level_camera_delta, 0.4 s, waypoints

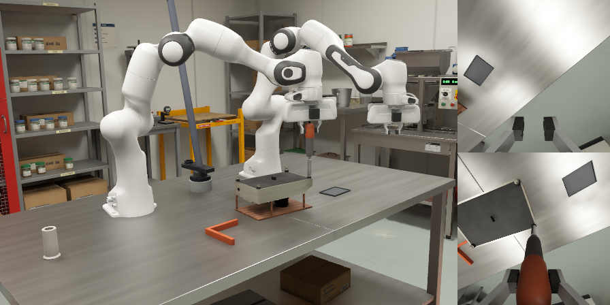R 287 242 1627, 0 100 0, 97 0 23, 34. L 658 286 1815, 0 100 0, 100 0 -7, 24. Camera 1297, -1 19 98, 100 3 0

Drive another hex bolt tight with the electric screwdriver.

R500501500500500500466 L500500500
